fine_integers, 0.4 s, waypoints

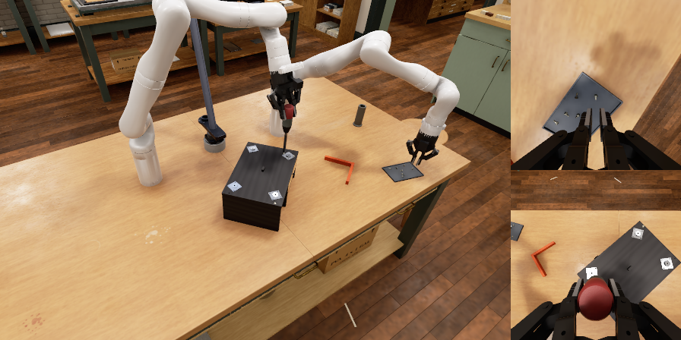R 356 124 336, 39 1 -92, 1 -100 -1, 36. L 607 652 68, 0 -1 -100, 93 37 0, 11. Camera 1112 -519 932, -62 42 -66, 54 84 2
35606,12361,33587,-30684,-94,-6308,3591,60742,65165,6772,17533,25952,-103,1101

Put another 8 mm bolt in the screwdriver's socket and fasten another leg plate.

35585,12368,33684,-30681,-95,-6313,2588,60801,65164,5643,17553,26026,-30,1101
